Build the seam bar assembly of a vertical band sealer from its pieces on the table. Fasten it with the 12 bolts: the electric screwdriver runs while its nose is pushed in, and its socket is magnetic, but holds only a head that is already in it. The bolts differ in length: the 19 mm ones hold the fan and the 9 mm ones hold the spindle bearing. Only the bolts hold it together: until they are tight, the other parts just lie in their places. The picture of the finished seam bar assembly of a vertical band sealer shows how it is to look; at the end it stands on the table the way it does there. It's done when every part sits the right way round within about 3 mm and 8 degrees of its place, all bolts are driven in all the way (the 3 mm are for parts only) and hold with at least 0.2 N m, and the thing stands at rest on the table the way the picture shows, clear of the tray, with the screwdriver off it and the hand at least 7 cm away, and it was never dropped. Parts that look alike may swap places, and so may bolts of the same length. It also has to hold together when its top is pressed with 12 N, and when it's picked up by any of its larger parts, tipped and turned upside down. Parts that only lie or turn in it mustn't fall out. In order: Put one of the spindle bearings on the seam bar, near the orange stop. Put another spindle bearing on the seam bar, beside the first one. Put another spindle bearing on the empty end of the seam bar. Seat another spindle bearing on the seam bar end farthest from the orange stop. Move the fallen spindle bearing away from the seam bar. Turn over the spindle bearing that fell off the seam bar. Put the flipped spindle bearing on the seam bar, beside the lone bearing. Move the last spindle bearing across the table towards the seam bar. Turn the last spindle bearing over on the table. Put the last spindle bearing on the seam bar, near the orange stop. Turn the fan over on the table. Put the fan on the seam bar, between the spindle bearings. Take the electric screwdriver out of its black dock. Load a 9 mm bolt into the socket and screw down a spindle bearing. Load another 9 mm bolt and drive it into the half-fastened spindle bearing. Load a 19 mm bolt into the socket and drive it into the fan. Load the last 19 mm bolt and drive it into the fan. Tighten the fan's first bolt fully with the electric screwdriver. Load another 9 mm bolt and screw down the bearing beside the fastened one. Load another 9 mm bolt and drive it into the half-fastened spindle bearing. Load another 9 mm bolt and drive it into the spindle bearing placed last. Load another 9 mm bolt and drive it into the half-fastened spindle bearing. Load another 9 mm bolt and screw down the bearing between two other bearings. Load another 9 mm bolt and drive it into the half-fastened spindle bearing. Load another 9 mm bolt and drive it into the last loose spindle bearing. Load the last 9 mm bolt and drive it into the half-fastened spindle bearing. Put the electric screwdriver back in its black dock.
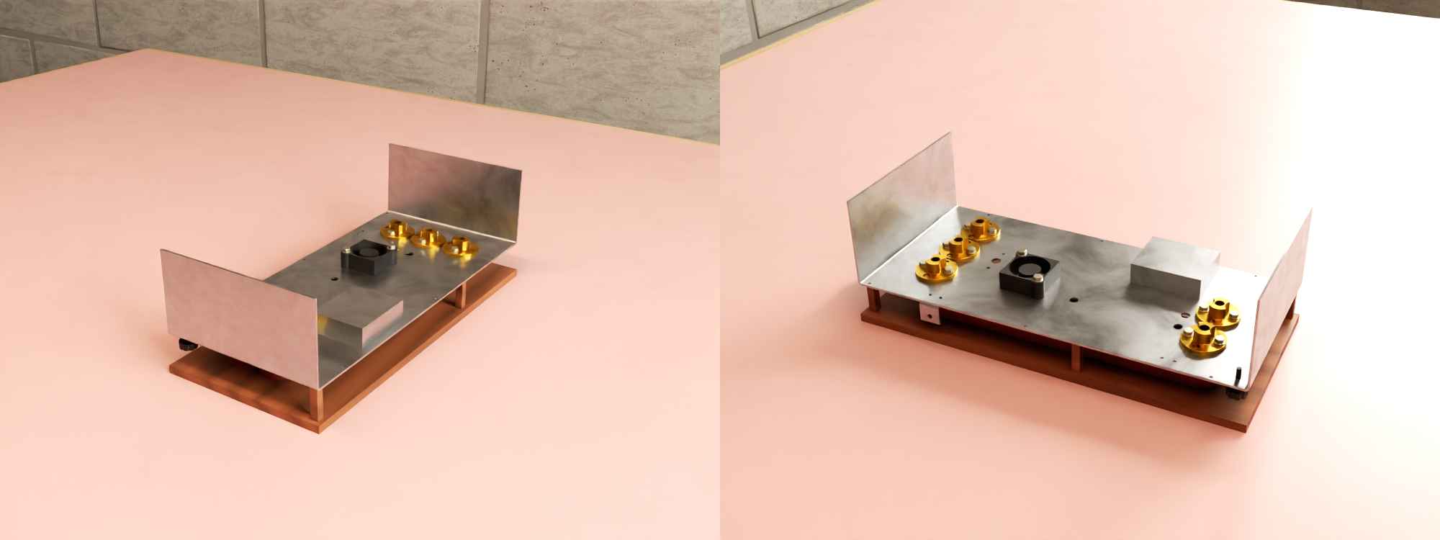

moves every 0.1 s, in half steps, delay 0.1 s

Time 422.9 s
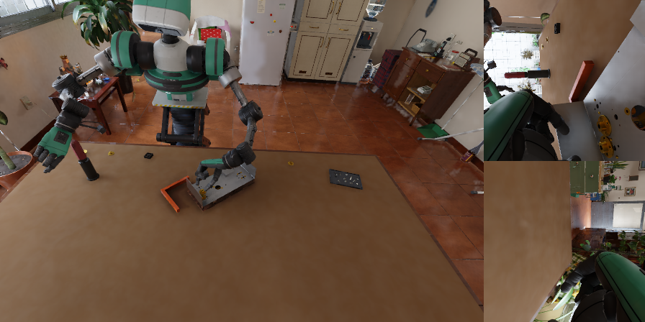C542 R345648388435571473538500407023t515521624i515574625m507544574r490540566l479539560e315624489 L478668392456570445579502439016t515475624i515432625m507456574r490460566l479461560e524639483

L506522487503512502500t500499500i500502500
L503526495t501490498i501510498m500500498r500500499l500500498
Lt501483495i502518494m500500497r500500497
Lt501483495i502516495m500500497l501500497
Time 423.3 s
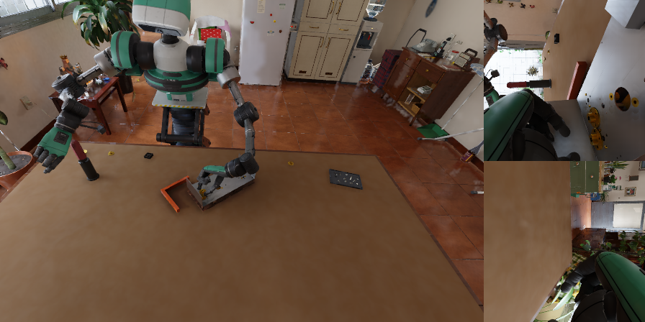C542 R345648388435571473538500407023t515521624i515574625m507544574r490540566l479539560e315624489 L479672389449571451573506432009t515470624i516437625m507456574r490460566l479461559e519636475

L500500500t499507502i499491502m499500502r500500502l500500501
Lm499500502r500500502
Lm500500502r500500502
Ll500500501
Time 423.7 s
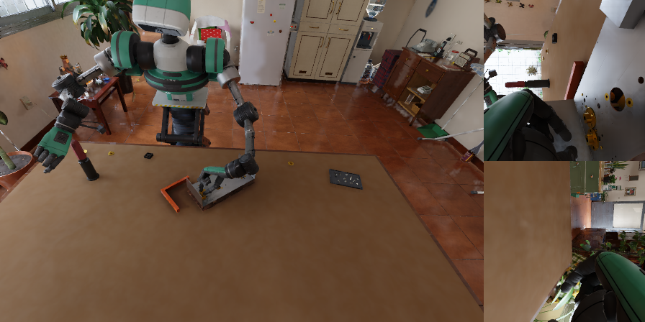C542 R345648388435571473538500407023t515521624i515574625m507544574r490540566l479539560e315624489 L479673389449571451573506432004t515467624i516439624m506456574r490460565l479461559e519636475

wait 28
L499500502
L500510500
L498522499
L498526499
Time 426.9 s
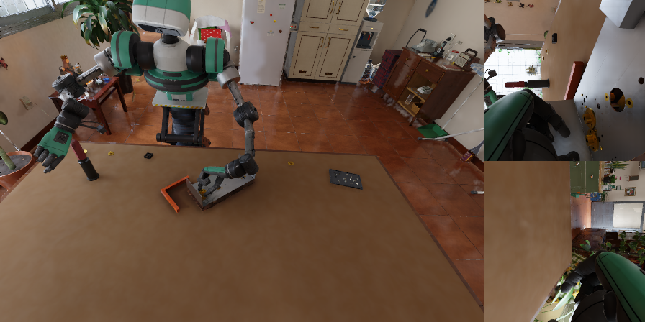C542 R345648388435571473538500407023t515521624i515574625m507544574r490540566l479539560e315624489 L479674389449571451573506432010t515471624i516436625m507456574r490460566l479461560e519636476

L499520502
L501514503
L499512502
L499510502
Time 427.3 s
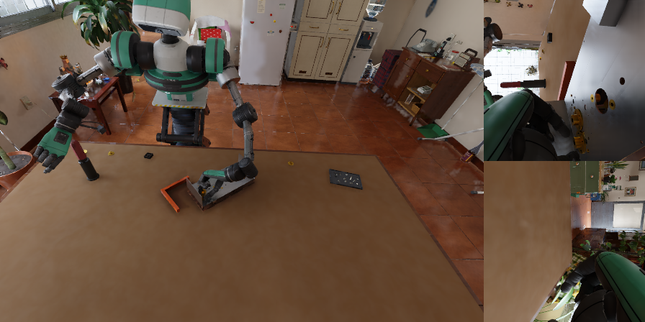C542 R345648388435571473538500407023t515521624i515574625m507544574r490540566l479539560e315624489 L479678389449571451573506432010t515471624i516436625m507456574r490460566l479461560e518637475

L499508502
L500506500
L500506500
L499506502
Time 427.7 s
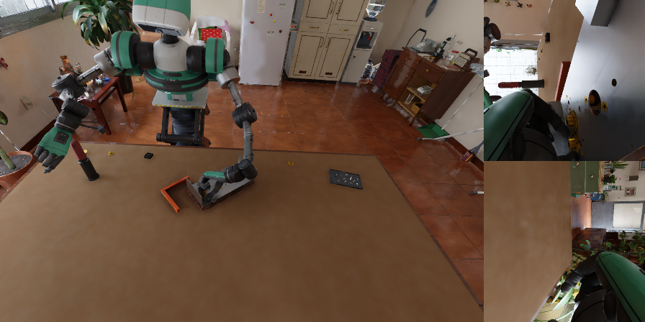C542 R345648388435571473538500407023t515521624i515574625m507544574r490540566l479539560e315624489 L479680389449571451573506432009t515470624i516436625m507456574r490460566l479461560e517637475

L499506502
Lt502501500
hold
Lt502496500i500503500
hold
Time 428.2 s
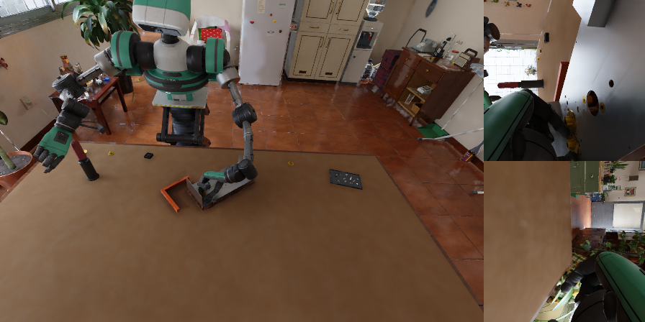C542 R345648388435571473538500407023t515521624i515574625m507544574r490540566l479539560e315624489 L479680389449570451573505432009t513470624i516436625m507456574r490460566l479461560e517638476

hold
Lt502495500i500504500
Lt502495500
Lt502494500i501504500
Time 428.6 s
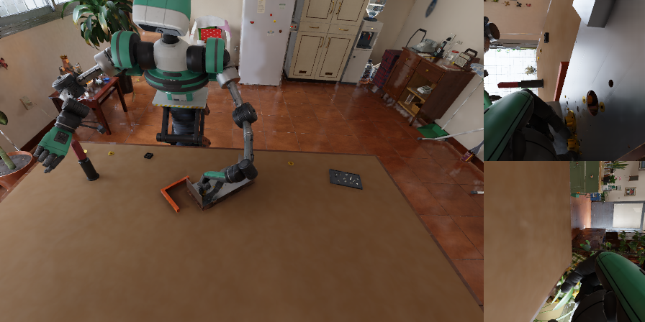C542 R345648388435571473538500407023t515521624i515574625m507544574r490540566l479539560e315624489 L479680389449570450573505432005t513468624i515439625m507456574r490460566l479461560e517638476

Lt502495500i501504500
Lt502497499i500502499
Lt502492498i501507498m500500499r500500499l500500499
Lt503488496i502511496m500500497r500500497l501500497
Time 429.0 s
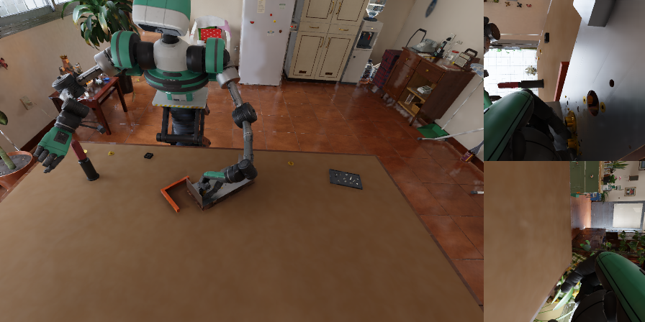C542 R345648388435571473538500407023t515521624i515574625m507544574r490540566l479539560e315624489 L479680389449570451573505432002t513465625i516441625m506456574r490460566l479461560e517638476

Lt503487496i502513496
Lt503487496m500500497r500500497l501500497
Lm500500497r500500497l500500497
Lm500500497
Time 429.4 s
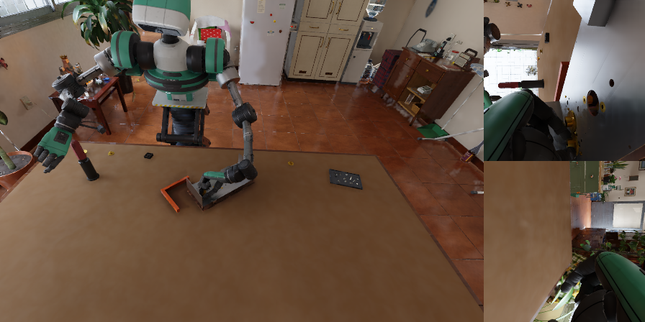C542 R345648388435571473538500407023t515521624i515574625m507544574r490540566l479539560e315624489 L479680389449570451573506432000t513464624i516441626m507456570r490460562l480461556e517638475

Li502513495m500500497r500500497l500500498
Lm500500497l500499498
Lm500500497r500499497l500499498
Lm500500497
